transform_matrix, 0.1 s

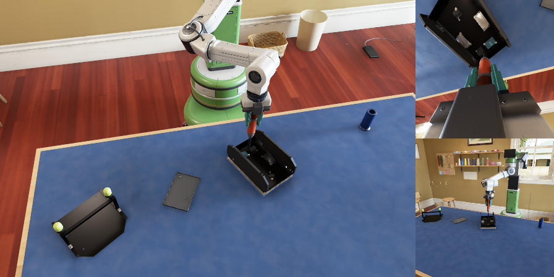R 860 -100 936, 2 -1 -100, -10 -100 1, 30. Base. Camera 1664 -425 1819, -65 13 -75, 19 98 0
matrix: 0.995 -0.097 0.017 0.860 -0.097 -0.995 -0.009 -0.100 0.018 0.007 -1.000 0.936; gripper: 0.030
base: 0.000 0.000 0.000

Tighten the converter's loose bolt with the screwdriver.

matrix: 0.995 -0.097 0.023 0.860 -0.097 -0.995 -0.009 -0.100 0.023 0.006 -1.000 0.936; gripper: 0.000
